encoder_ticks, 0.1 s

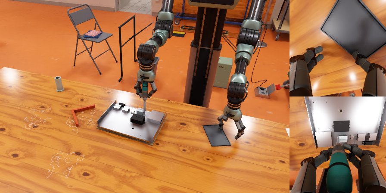R joints 25 -2 69 -2 -93 93, 560 -224 155, 2 0 -100, -5 -100 0, 19, tips 0 -18 144, 12 20 146, -12 15 145. L joints 28 -4 41 -9 -66 65, 543 218 26, 5 8 -100, -50 -86 -10, 75, tips 0 47 146, 12 -46 147, -12 -45 146. Torso joints 882. Base. Camera 1500 81 827, -78 -26 -57, -32 95 2
2338,2027,2835,2026,989,3110,19,0,-18,144,12,20,146,-12,15,145,2366,2004,2510,1947,1296,2788,75,0,47,146,12,-46,147,-12,-45,146,882,0,0,2048

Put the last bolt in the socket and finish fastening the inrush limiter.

2338,2026,2853,2024,970,3110,4,0,6,133,12,-3,136,-12,0,139,2377,1996,2492,1938,1302,2797,75,0,47,146,12,-46,147,-12,-46,147,882,0,0,2048
